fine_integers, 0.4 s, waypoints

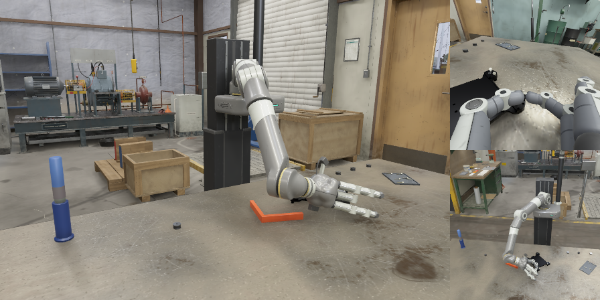R 684 -17 46, 7 95 -30, 100 -5 7, 1, tips 0 -14 158, 30 108 170, 0 11 160, -30 106 171. Base. Camera 1342 -880 426, -84 50 -22, 51 86 0
68417,-1737,4590,-14530,-14471,-11409,148,0,-1359,15789,3034,10773,17036,0,1119,15989,-3034,10553,17085,0,0,0

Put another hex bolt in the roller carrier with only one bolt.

68324,-2036,4244,-14531,-14473,-11410,0,0,-1194,15673,3034,11337,16552,0,793,15842,-3034,10566,17079,0,1,0
